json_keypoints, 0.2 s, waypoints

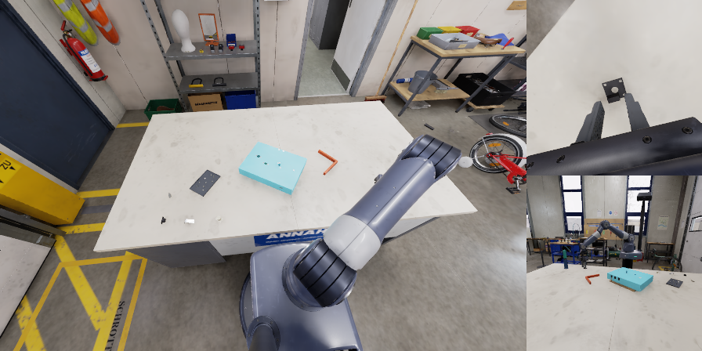R 398 -481 27, 0 1 -100, 42 91 0, 34. Base. Head -6 54. Camera 14 144 801, 58 -6 -81, -10 -99 0
{"arm": {"points": [398.6, -481.5, 146.8, 386.9, -505.2, 26.7, 409.6, -456.5, 26.9]}, "base": [0.0, 0.0, 0.000], "head": [-0.103, 0.941]}

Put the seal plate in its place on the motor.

{"arm": {"points": [397.9, -482.0, 142.5, 386.3, -505.8, 22.4, 408.9, -457.0, 22.6]}}
